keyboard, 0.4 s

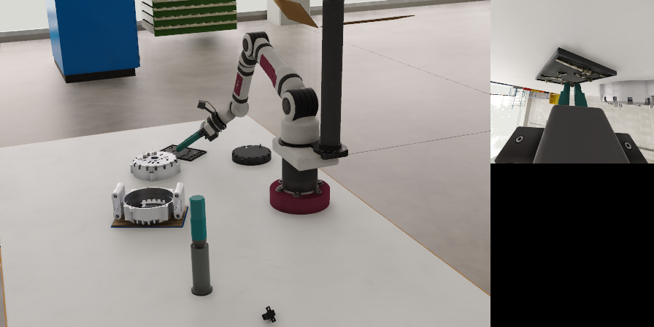R -238 773 2149, -82 57 3, -4 0 -100, 8. Camera 1561, -1 36 93, 100 2 0

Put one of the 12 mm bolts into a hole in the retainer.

> d1 r11 s1 x8
